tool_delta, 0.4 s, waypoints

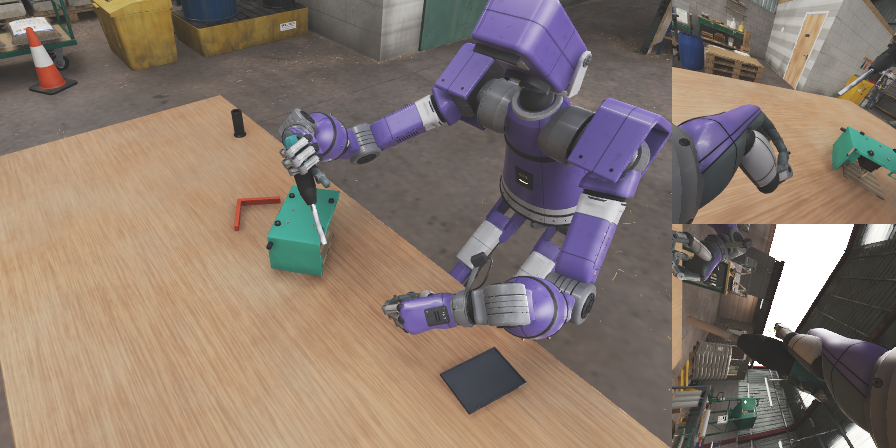R -100 465 682, -49 9 -87, 74 -48 -47, 0, tips 65 96 78, 21 31 78, 5 27 69, -11 24 53. L 115 693 575, -39 59 71, 88 1 47, 0, tips 18 -39 106, 19 -52 107, 7 -43 69, -10 -41 61. Base. Camera 845, 0 65 76, 100 0 0

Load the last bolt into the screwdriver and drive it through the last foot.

R498500500500500500500t499500501i501501493m500502495r500503499 L559452530503534498500t500499500i500501500m500500500r500500500 B500500500
